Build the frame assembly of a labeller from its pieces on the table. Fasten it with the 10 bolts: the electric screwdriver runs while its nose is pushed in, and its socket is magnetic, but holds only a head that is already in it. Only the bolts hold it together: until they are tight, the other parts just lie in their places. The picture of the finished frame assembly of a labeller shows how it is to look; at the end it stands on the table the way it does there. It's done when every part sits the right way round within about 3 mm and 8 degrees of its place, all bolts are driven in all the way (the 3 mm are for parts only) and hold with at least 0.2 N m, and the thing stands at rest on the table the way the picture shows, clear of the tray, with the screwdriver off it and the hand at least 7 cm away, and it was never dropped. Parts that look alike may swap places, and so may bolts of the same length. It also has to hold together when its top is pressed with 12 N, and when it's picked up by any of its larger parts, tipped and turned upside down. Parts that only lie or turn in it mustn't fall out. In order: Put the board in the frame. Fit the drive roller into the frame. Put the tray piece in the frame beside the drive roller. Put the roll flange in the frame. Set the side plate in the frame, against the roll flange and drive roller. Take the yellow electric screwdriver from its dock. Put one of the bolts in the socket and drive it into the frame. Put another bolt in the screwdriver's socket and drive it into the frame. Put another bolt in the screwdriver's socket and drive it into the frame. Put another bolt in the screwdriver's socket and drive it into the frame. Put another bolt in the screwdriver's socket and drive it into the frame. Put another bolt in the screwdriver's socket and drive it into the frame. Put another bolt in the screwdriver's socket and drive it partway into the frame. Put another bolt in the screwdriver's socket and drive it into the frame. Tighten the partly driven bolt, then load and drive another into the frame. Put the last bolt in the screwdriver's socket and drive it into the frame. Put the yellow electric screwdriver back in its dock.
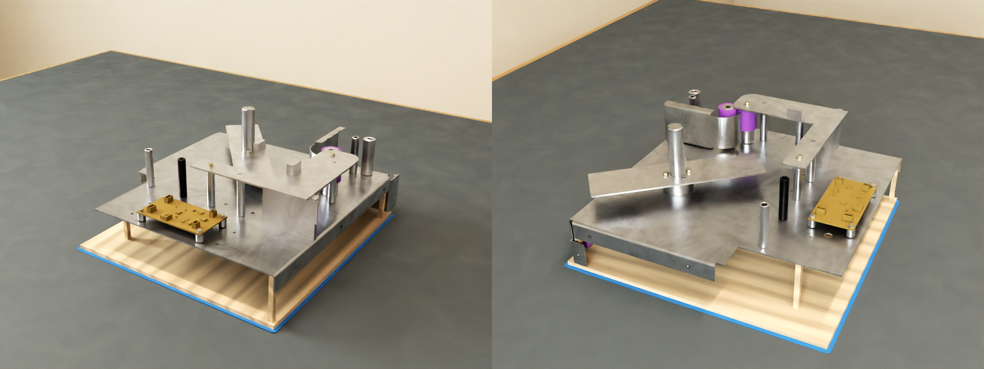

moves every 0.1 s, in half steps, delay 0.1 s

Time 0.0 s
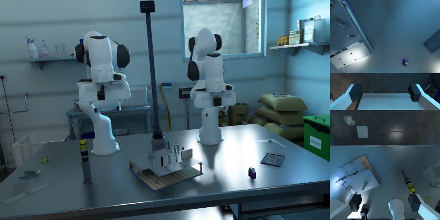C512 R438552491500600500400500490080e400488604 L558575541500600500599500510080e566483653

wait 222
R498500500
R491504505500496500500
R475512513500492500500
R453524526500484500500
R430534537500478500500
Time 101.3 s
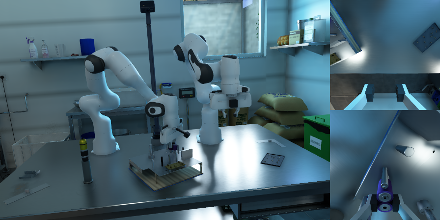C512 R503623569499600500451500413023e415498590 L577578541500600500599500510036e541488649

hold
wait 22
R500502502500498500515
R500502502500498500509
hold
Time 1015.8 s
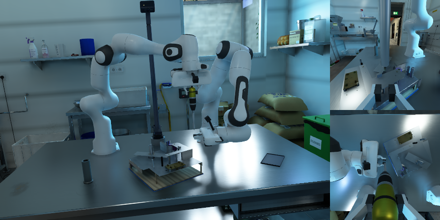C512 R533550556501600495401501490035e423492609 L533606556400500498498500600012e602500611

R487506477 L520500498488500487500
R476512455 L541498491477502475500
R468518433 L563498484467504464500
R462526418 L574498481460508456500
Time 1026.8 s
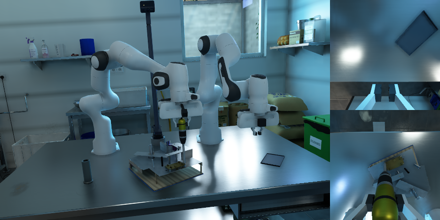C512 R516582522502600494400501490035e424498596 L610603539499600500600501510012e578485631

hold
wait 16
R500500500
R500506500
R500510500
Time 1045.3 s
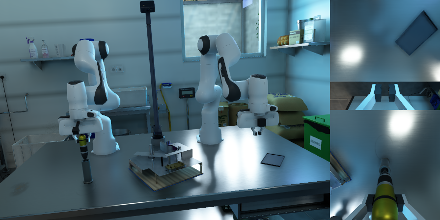C512 R395597530501600494400501491035e387482631 L610603539500600500600500510012e578485631

R502514500
R500514500
R500516500
hold
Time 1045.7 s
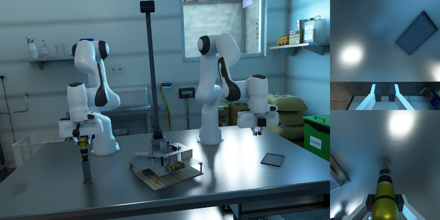C512 R395599529501600494400501491035e388483629 L610603539499600500600501510012e578485631

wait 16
R500514500
R498512500
R498508500
R498502500
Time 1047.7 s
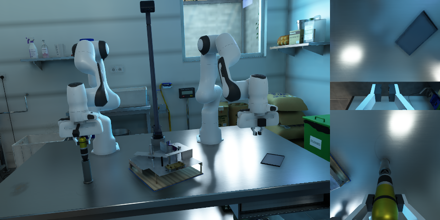C512 R395599529502600495400501491035e388483629 L610603539499600500600501510012e578485631

R500498500
R498494500
R500492500
R500492500
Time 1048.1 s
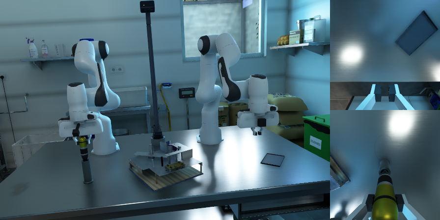C512 R395598529501600493400501491035e388482630 L610603539499600500600501510012e578485631

hold
hold
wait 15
R500502500
R500506500
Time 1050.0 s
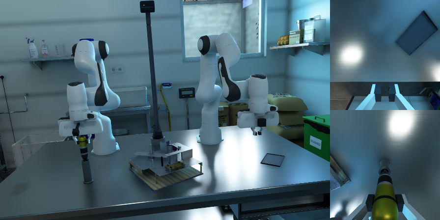C512 R395598529501600494400501491035e387482630 L610603539499600500600501510012e578485631

R500506500
R500506500
R500506500
hold
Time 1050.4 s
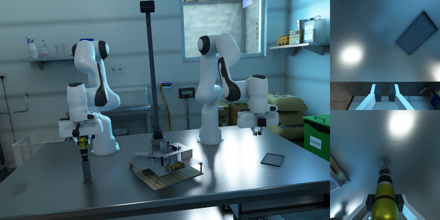C512 R395599529501600494400501491035e388483629 L610603539499600500600501510012e578485631

hold
R500504500
R498504500
R498504502
R500504502
R504504501
R502504500
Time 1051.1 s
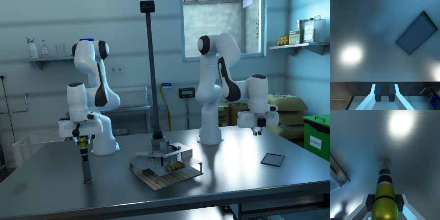C512 R395599529501600494400500491035e388482630 L610603539499600500600501510012e578485631

R500504498
R500506496
R500504498
hold
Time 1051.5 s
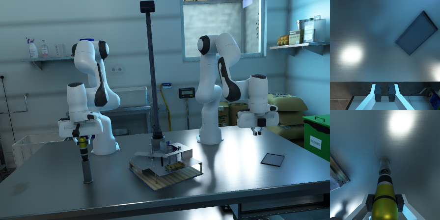C512 R395599529501600495400501491035e388483629 L610603539499600500600501510012e578485631

R498504498
R496504500
hold
R496504502
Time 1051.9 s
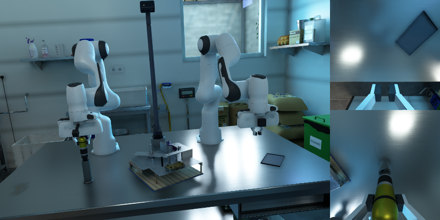C512 R394599529502600494400501490035e388483629 L610603539499600500600501510012e578485631

R499504504
R499504504500500502500
R501504506
hold
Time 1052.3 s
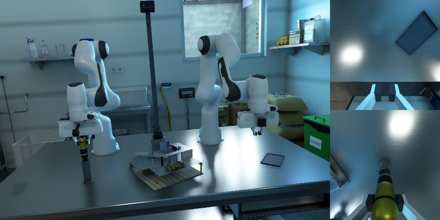C512 R394599529501600493400501490035e388482630 L610603539499600500600501510012e578485631

R502506504
R504506501
R506506501
hold
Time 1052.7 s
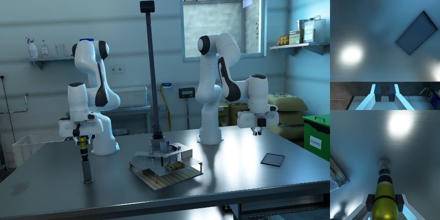C512 R395599529500600493400499490035e388482630 L610603539499600500600501510012e578485631

R504504500
R506504497
hold
R502504498
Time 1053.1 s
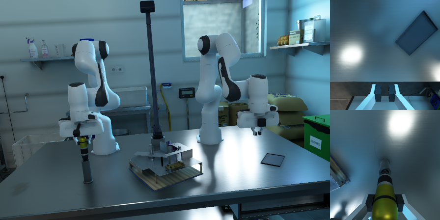C512 R395599529501600494400500490035e388482629 L610603539499600500600501510012e578485631

R500502500
R500502500
hold
R500502500500500500500
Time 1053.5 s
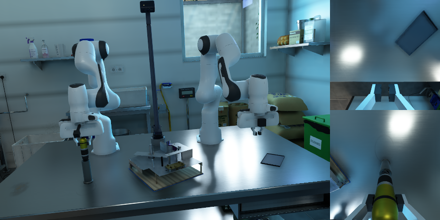C512 R395600529501600493400500490035e388483628 L610603539499600500600501510012e578485631

R500502500
R500502500498500500500
R500502500
R500502500
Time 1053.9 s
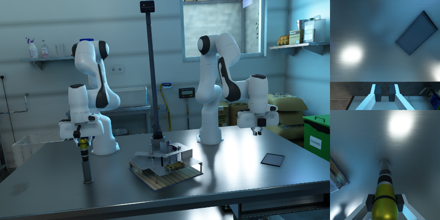C512 R395600529501600492400500490035e388483628 L610603539499600500600501510012e578485631

R500502500500500500500
R500502500
R500502500498500502500
R500504500
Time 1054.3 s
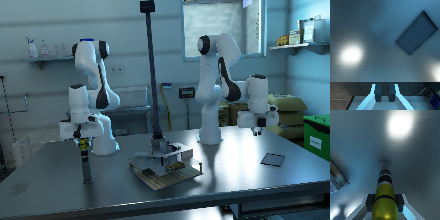C512 R395601529500600492400499490035e388483628 L610603539499600500600501510012e578485631

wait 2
R500506500
hold
R500504500502500500500
hold
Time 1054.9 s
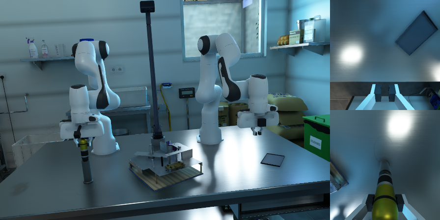C512 R395601529499600492400499490035e388483628 L610603539499600500600501510012e578485631

R498504502
R500498500
hold
hold
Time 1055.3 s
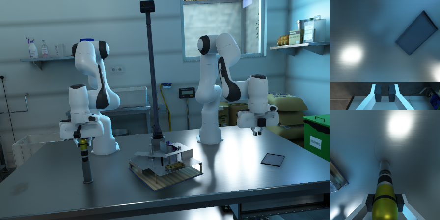C512 R395601529500600492400499490035e388483628 L610603539499600500600501510012e578485631

hold
hold
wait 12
R500500500500500500523
hold
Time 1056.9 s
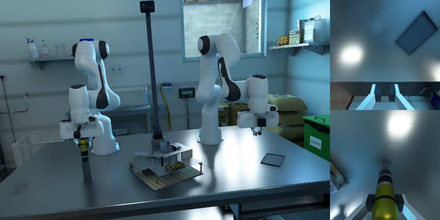C512 R395601529500600492400499490035e388483627 L610603539499600500600501510012e578485631

hold
hold
hold
hold
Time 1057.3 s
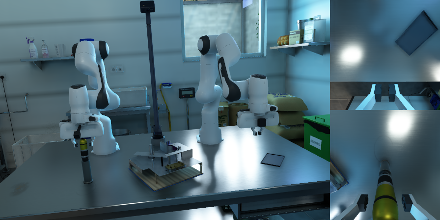C512 R395601529500600492400499490058e388483627 L610603539499600500600501510012e578485631

hold
R500496500
R500490500
R500476500
R500460500
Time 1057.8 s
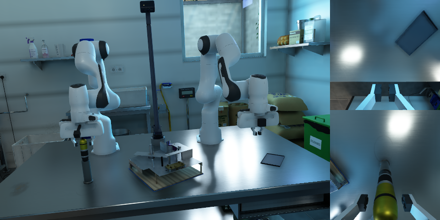C512 R395600529500600492400499490058e388483628 L610603539499600500600501510012e578485631

R500444500
R502434500
R502428500
R502430500
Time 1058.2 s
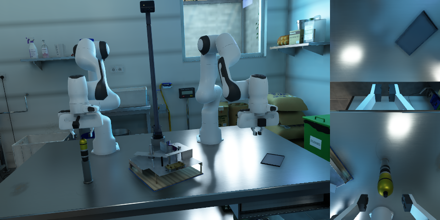C512 R396587529500600492400499490058e387483636 L610603539499600500600501510012e578485631

R500444500
R500466500
R500484500
R500496500
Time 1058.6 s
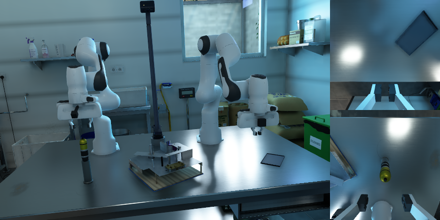C512 R396577529500600492400499490058e385483643 L610603539499600500600501510012e578485631

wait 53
L500500500500500500540
L500500500500500500540
L500500500500500500540
L500500500500500500540
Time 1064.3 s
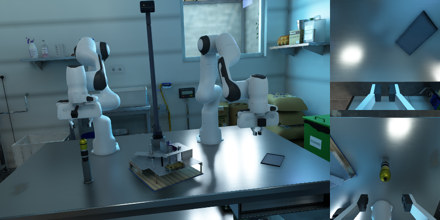C512 R396577529500600492400499490058e385483643 L610603539499600500600501510019e578485631

L500500500500500500527
hold
hold
hold
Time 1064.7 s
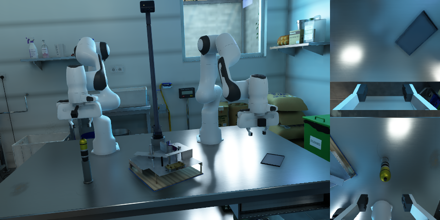C512 R396577529500600492400499490058e385483643 L610603539499600500600501510060e578485631

hold
hold
hold
hold
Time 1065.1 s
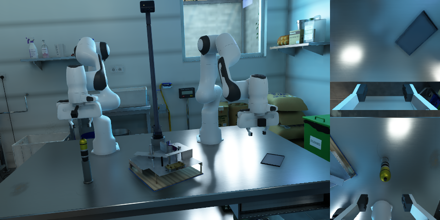C512 R396577529500600492400499490058e385483643 L610603539499600500600501510060e578485631

hold
hold
hold
hold
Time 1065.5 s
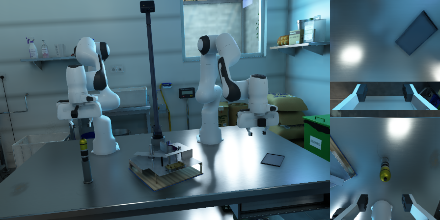C512 R396577529500600492400499490058e385483643 L610603539499600500600501510060e578485631

done
